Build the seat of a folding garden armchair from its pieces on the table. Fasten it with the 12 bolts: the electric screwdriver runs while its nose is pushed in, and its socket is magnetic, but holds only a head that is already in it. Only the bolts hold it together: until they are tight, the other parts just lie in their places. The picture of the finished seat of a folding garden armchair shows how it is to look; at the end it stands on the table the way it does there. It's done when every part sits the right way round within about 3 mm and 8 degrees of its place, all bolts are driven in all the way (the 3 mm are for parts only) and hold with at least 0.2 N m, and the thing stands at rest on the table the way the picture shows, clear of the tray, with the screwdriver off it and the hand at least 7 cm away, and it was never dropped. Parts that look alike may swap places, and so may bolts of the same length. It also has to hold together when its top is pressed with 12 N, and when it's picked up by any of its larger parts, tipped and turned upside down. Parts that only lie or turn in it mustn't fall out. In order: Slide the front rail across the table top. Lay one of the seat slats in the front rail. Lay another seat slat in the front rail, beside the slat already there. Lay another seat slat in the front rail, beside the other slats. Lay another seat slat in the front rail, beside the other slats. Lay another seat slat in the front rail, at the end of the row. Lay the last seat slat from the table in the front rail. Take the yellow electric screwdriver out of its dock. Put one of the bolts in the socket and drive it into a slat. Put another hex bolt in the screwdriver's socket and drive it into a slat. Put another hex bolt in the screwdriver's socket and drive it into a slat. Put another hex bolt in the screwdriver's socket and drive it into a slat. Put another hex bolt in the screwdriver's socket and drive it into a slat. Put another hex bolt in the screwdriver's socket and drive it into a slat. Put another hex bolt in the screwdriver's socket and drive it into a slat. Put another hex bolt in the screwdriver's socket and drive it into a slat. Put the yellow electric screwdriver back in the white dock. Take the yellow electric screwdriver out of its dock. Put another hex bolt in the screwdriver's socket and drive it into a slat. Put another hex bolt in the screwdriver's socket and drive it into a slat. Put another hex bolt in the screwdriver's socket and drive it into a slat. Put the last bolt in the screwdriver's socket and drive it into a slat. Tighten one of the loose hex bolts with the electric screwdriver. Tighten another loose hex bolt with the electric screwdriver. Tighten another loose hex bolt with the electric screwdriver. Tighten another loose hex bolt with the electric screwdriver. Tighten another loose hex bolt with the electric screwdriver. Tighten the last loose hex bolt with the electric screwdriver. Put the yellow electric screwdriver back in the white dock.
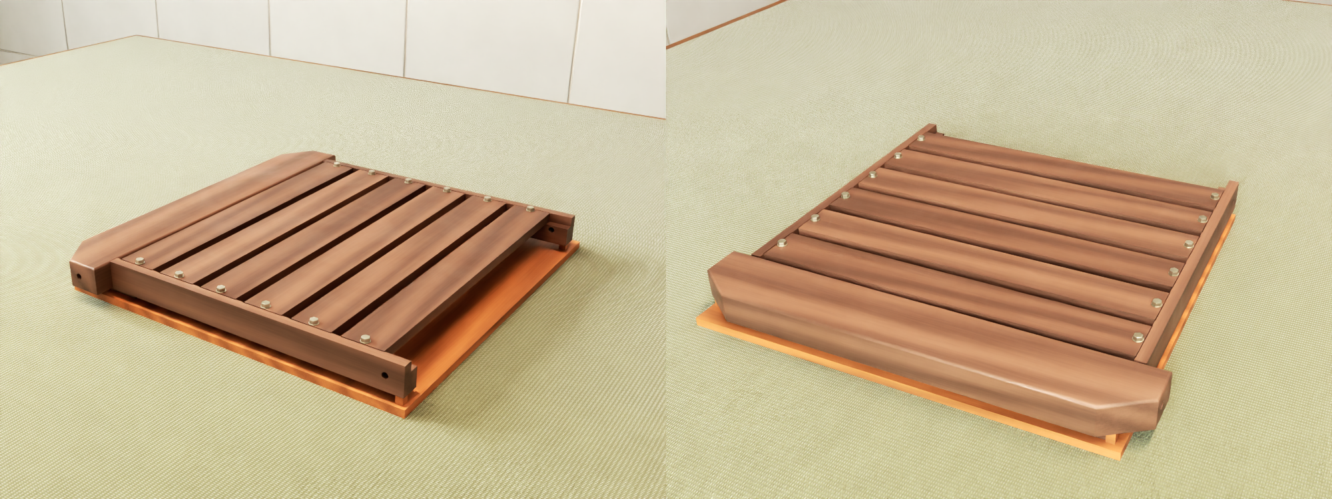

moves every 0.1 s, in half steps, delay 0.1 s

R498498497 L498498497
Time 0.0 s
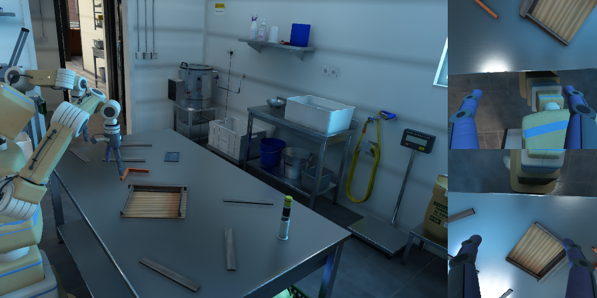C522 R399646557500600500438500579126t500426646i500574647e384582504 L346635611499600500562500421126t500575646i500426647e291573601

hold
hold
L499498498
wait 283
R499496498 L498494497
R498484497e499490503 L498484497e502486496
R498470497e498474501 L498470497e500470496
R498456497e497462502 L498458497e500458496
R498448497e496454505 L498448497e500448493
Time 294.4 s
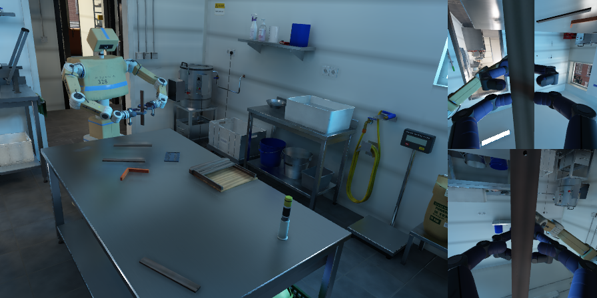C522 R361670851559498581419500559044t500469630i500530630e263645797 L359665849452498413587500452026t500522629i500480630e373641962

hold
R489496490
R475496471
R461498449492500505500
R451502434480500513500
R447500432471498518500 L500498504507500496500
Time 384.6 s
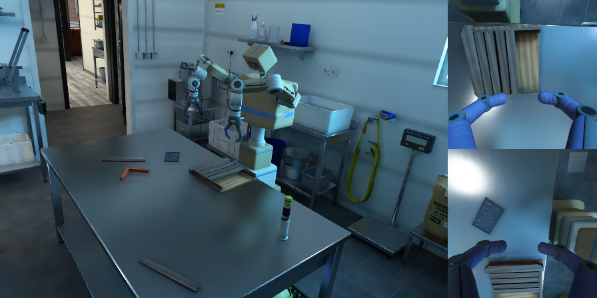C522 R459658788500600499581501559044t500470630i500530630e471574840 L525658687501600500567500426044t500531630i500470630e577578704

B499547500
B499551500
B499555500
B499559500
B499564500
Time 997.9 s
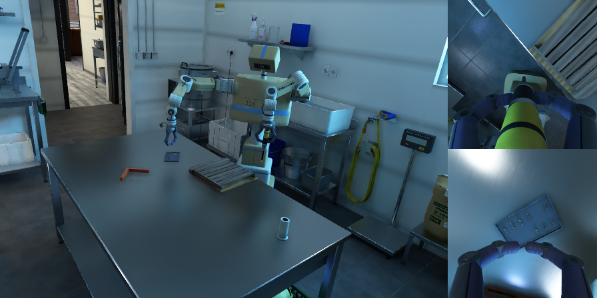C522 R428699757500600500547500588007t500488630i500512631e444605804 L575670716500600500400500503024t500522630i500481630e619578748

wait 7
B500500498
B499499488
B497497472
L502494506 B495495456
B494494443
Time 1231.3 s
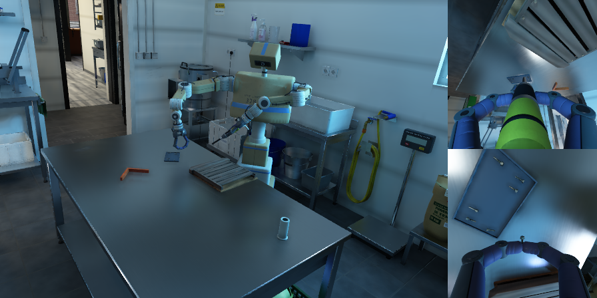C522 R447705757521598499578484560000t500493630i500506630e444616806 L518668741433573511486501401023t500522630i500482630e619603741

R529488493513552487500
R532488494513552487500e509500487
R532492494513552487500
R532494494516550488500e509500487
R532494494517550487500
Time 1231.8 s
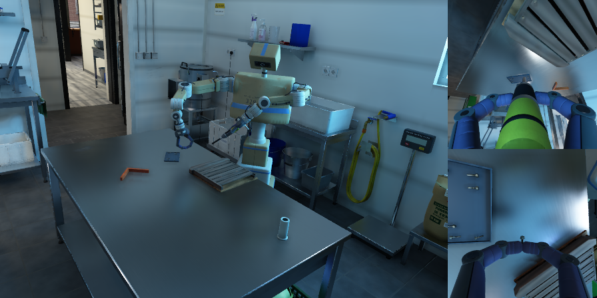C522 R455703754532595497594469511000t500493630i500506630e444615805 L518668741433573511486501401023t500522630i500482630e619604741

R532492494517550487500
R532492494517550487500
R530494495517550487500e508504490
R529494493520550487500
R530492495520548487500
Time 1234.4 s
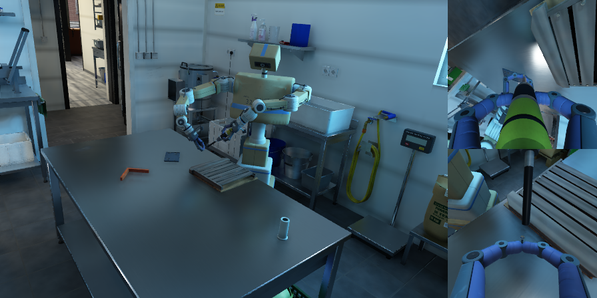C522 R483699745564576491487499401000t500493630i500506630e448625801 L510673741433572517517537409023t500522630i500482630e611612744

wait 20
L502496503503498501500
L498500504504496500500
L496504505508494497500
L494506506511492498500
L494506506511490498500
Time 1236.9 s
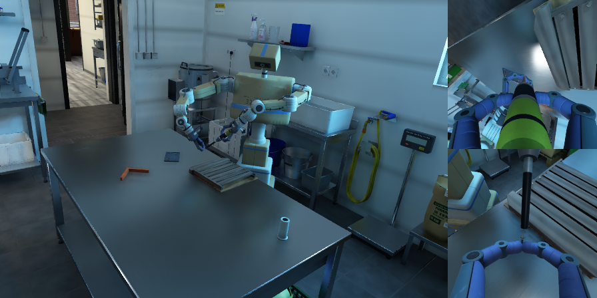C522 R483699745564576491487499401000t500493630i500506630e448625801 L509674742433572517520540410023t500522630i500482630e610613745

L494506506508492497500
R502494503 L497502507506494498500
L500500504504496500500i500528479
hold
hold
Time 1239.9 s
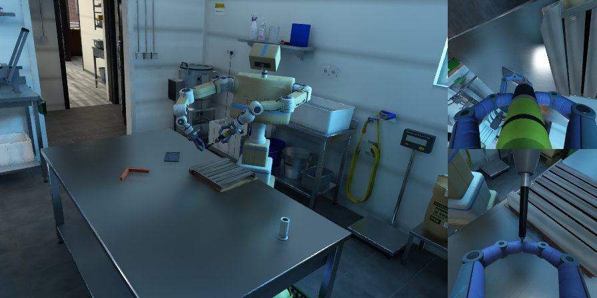C522 R483699745564576491487499401000t500493630i500506630e448625801 L507676742433572518526546415023t500522630i500482629e606615747

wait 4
L506498501
L505498504
hold
L502494503
L501494502
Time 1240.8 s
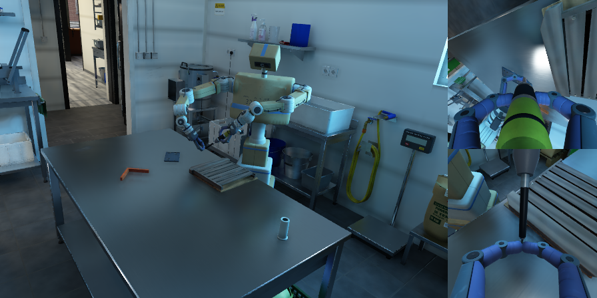C522 R483699745564576491487499401000t500493630i500506630e448625801 L507677742433572518526546415023t500522630i500482629e606615747

hold
L504496502
L506496501
L507496503
hold
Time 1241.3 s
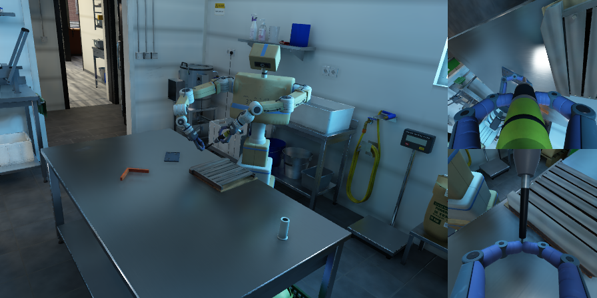C522 R483699745564576491487499401000t500493630i500506630e448625801 L506677742433572518526546415023t500522630i500482629e606615748

hold
hold
L504494502502498499500
L504496502509492499500
hold
L505496504489508502500
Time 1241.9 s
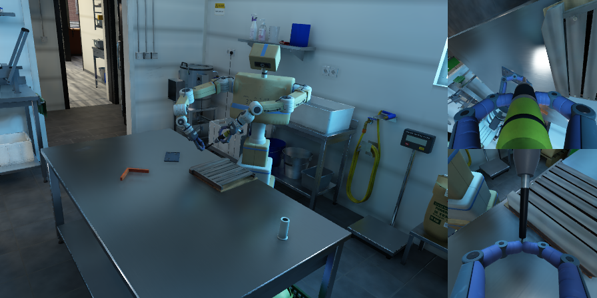C522 R483699745564576491487499401000t500493630i500506630e448625801 L507677742433572519527547416023t500522630i500482629e606615747

L505496504481516503500
L504496502496504500500
L504496502511490498500
L504496502506494498500
hold
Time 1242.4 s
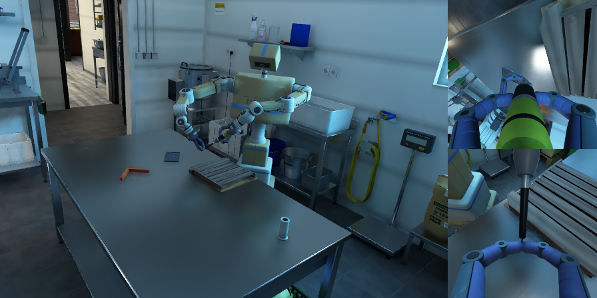C522 R483699745564576491487499401000t500493630i500506630e448625801 L507677743433572518526546415023t500522630i500482629e606615747

L502496503497502499500
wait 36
Ri500495497
hold
hold
hold
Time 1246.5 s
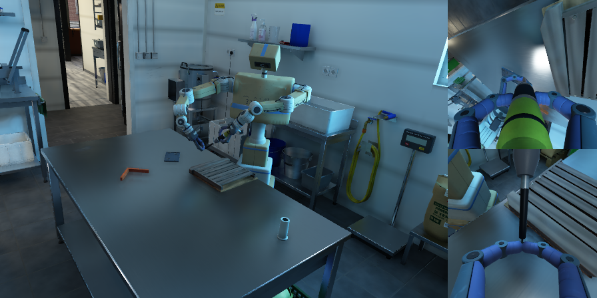C522 R483699745564576491487499401000t500493630i500506630e448625801 L506677743433572518526546415023t500522630i500482629e606615748

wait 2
R505498504i500496498
Rt500501499i500498499
Rt500499500i500501500
Rt500497500i500503500
Rt500495500i500505500
Rt500494500i500507500
hold
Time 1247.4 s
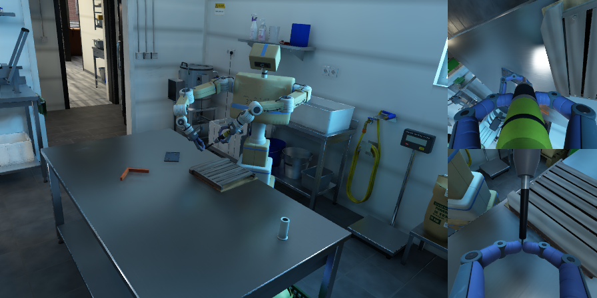C522 R483699745564576491487499401002t500490630i500508630e448625802 L506677743433572518526546415023t500522630i500482629e606615748

hold
Rt500498500i500503500
hold
L506494501
R492486505501500502500e504482491 L519484500
R477472508500500504500i500499500 L538470497502498499500
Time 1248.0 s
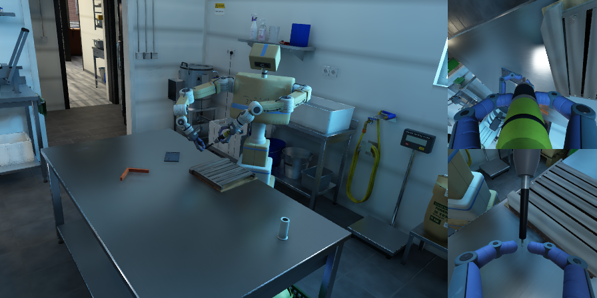C522 R483699745564576491487499401014t500485630i500515630e448625802 L506677742433572518526546415023t500522630i500482629e606615748

R455472519500498514500e487460506 L562468489507490496500
R437488535500496526500t500501500 L578478481514484489500
R422496545500494533500t500503499i500498499 L594484473520476483500
R416502551502494537500i500497498 L606490468522470479500
R418506550502492537500t500503499i500496498e486474526 L612494464523466476500e567482479
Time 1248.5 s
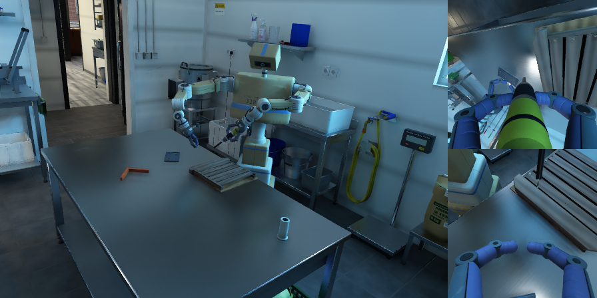C522 R469696751552585493490497401012t500486630i500514630e444617807 L522672738436575517539550423023t500522630i500482629e620612740

R420508549502492537500 L614494463523466476500
R421506548503492538500t500502500 L612492464521466477500
R421504548503494538500i500499500 L610492463521464477500
R425502546502494537500t500502500i500498500e492484521 L610494463521462477500
R425500543503494534500 L610494461519462478500
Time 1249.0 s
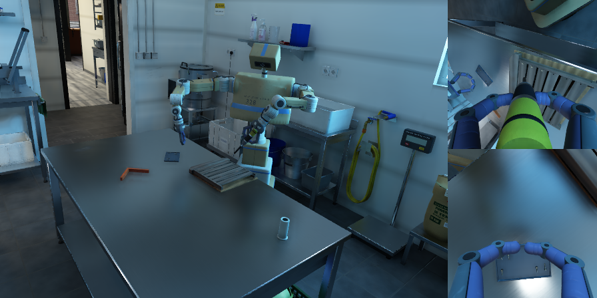C522 R447698763522598497497497400005t500489629i500510628e439612816 L550671728448584513569551450023t500522630i500482629e638609736

R442500532503494527500t500502500i500498500 L610496463517462478500
R461504525503496519500t500499501i500502502 L609500466517460478500e546476502
R481498512503498512500t500498501 L606492466515460479500e544460505
R494498506 L608490465515460479500e540456508
Ri500501501e501500494 L605492464513460480500e534460509
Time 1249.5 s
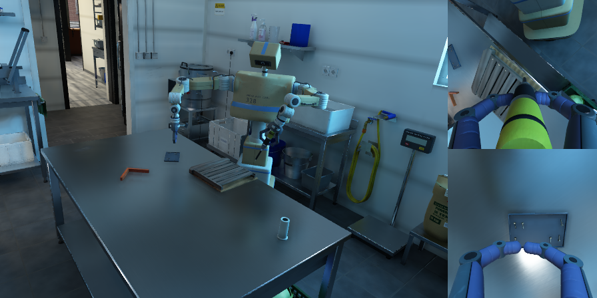C522 R433699771502600499501499400003t500490629i500509629e438610820 L576671719459591510589542482023t500522630i500482629e653602736

R502496503 L607492463510458479500e529458512
L607492463509458480500e525460513
Re501494494 L610494463509458480500e522466512
L608496465507458481500e518474510
L611496465506458480500e515476509
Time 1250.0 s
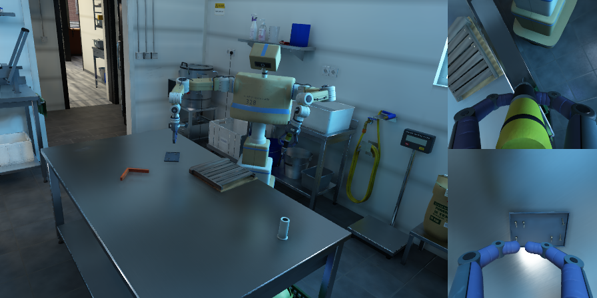C522 R432700771501600500502500400006t500488630i500511631e438610820 L606670707473596507594524524023t500522630i500482629e663592739

L609496466504458481500
L609496466503456482500e504482507
L606496466503456482500
L608494462500456481500
L602494463498458482500
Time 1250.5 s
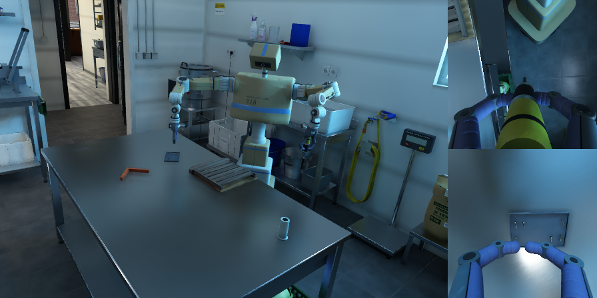C522 R432700771501600500502500400006t500488630i500511631e438610820 L634670697487599504580508560023t500522630i500482629e667587742

L597496467498460482500
L577496475499468487500
L559494484498478489500
L532496494498488494500
L512496500498496497500
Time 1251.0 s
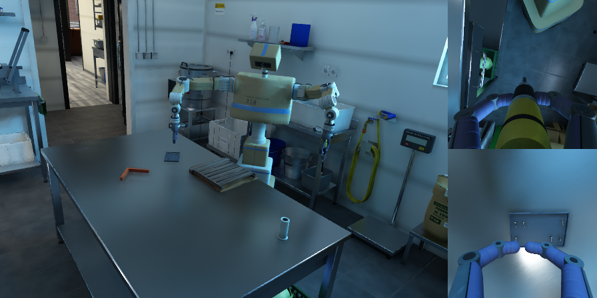C522 R432699771501600500502500400006t500488630i500511631e438610820 L657669688499600501557500582023t500522630i500482629e665589741

hold
hold
hold
hold
hold
hold
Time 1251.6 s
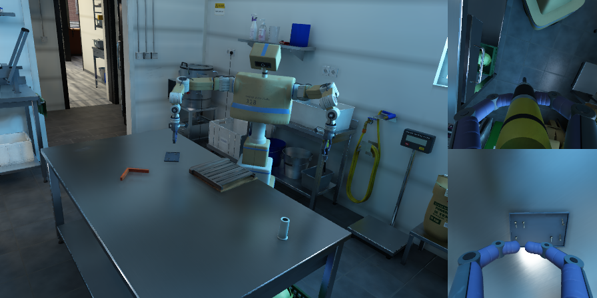C522 R432699771501600500502500400006t500488630i500511631e438610820 L658669688500600500556500583023t500522630i500482629e665589741

hold
hold
hold
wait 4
B500501497
B500502491
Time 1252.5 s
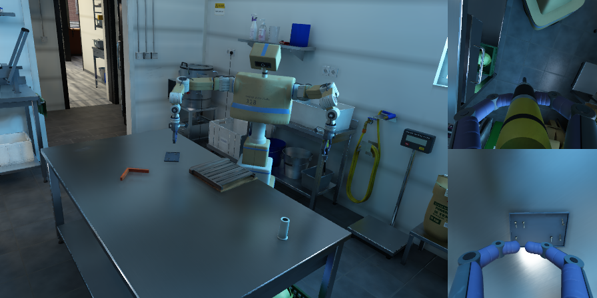C522 R432699771501600500502500400006t500488630i500511631e438610820 L658669688500600500556500583023t500522630i500482629e665589741

B501503483
B501504474
B501506465
B501507458
B502509450
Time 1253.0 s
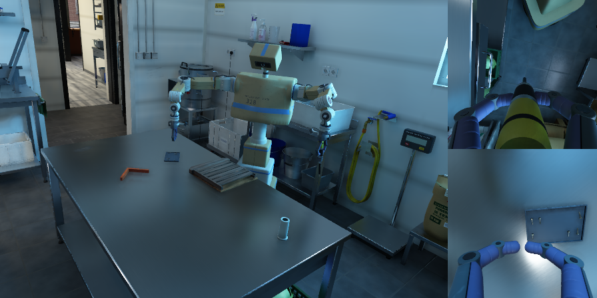C522 R430700783501600500493500400006t500488630i500511631e439610830 L647669680500600500563500577023t500522630i500482629e660589734

B502510442
B502511436
B502512431
B503513425
B503514421
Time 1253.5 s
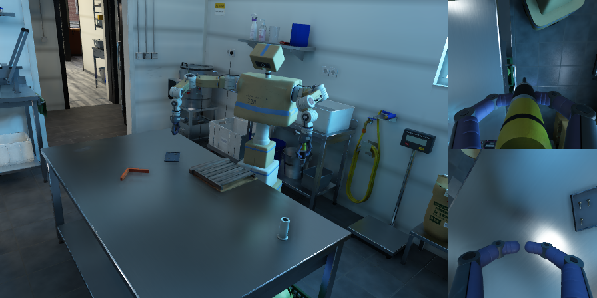C522 R428699811501600500473500404006t500488630i500511631e447610857 L621669667500600500577500564023t500522630i500482629e643589716

B503514419
B503515416
B503515415
B503515415
B503514416
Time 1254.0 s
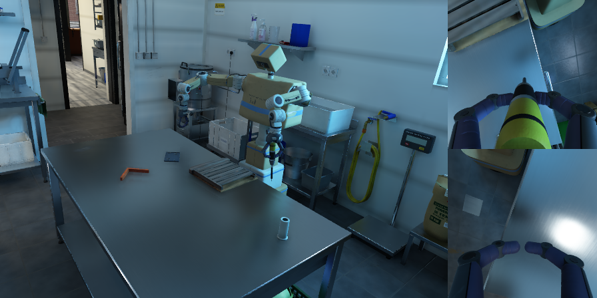C522 R436699853501600500446500416006t500488630i500511631e468610891 L577669658500600500593500538023t500522630i500482629e613589699

B504515415
B503514418
B503514421
B503513425
B503512429
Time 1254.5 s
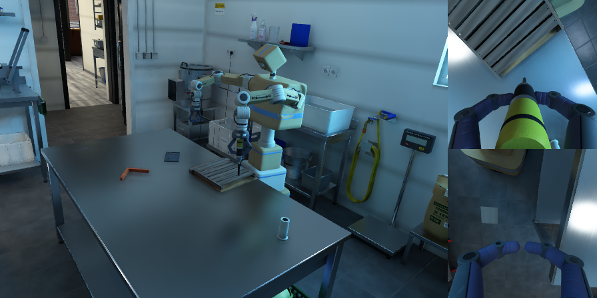C522 R459699894501600499421500438006t500488630i500511631e498610917 L529669664500600500600500506023t500522630i500482629e579589691

B502511436
B502510442
B502509448
B501508455
B501506464
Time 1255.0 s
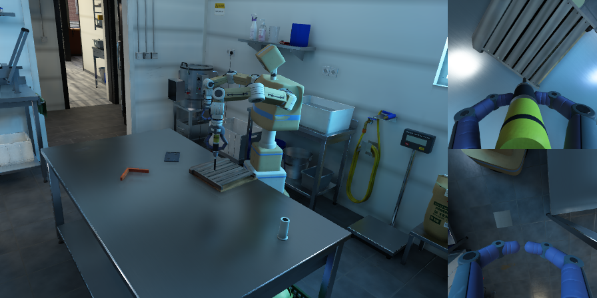C522 R480699916500600499410500457006t500488630i500511631e526610931 L499669676500600500599500484023t500522630i500482629e552589692

B501505471
B501504480
B500502489
hold
hold
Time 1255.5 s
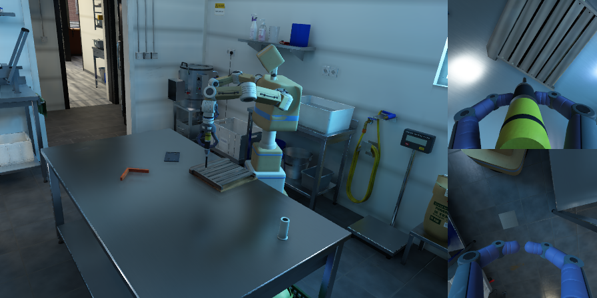C522 R489699922500600499407500464006t500488630i500511631e537610934 L489669682500600500597500476023t500522630i500482629e541589694

L506496501
hold
hold
Li500528480
hold
hold
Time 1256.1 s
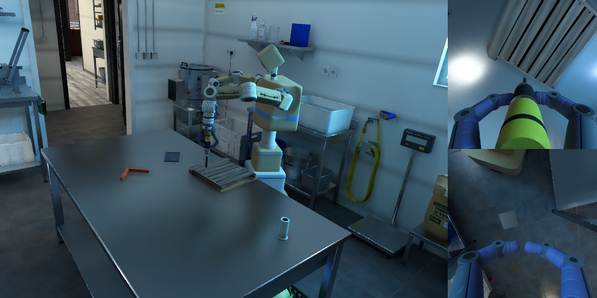C522 R489699922500600499407500464006t500488630i500511631e537610934 L489669682500600500597500476023t500522630i500482629e542589694

hold
hold
hold
hold
hold
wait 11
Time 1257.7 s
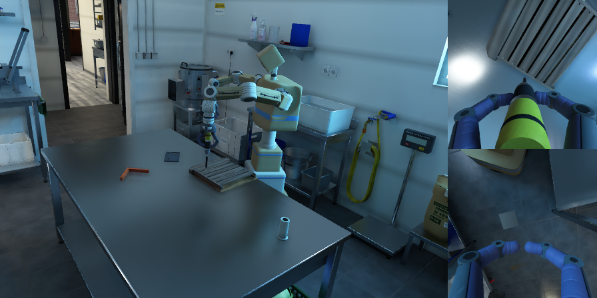C522 R489699922500600499407500464006t500488630i500511631e537610934 L489669682500600500597500476023t500522630i500482630e542589694

hold
hold
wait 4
L503504498507500500500
L502516496516500499500
L503522493519500500500
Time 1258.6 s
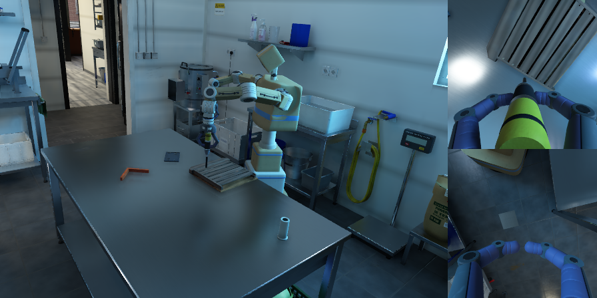C522 R489699922500600499407500464006t500488630i500511631e537610934 L489670682500600501597500476023t500522630i500482629e541590694

L501518494517500501500
L502512496513500501500
L503506501
L506504501500500500500
L507504500
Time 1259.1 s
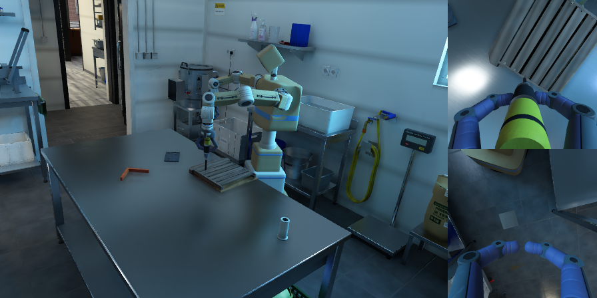C522 R489699922500600499407500464006t500488630i500511631e537610934 L489675681500599514597503476023t500522630i500482629e538596697

L507504503
L507504503
hold
hold
hold
